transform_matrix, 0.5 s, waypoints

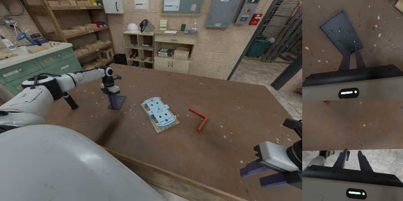R 386 -205 143, 0 0 -100, 9 -100 0, 44. L 424 559 25, -15 -6 -99, 6 -100 5, 20. Base. Head 33 43. Camera 140 45 561, 61 40 -68, 54 -84 0
right matrix: 0.996 0.090 -0.001 0.386 0.090 -0.996 -0.002 -0.205 -0.001 0.002 -1.000 0.143; gripper: 0.044
left matrix: 0.987 0.059 -0.150 0.424 0.050 -0.997 -0.060 0.559 -0.153 0.052 -0.987 0.025; gripper: 0.020
base: 0.000 0.000 0.000
head: 0.576 0.750

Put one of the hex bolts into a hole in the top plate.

left matrix: 0.986 0.065 -0.156 0.424 0.056 -0.997 -0.060 0.559 -0.159 0.050 -0.986 0.018; gripper: 0.029
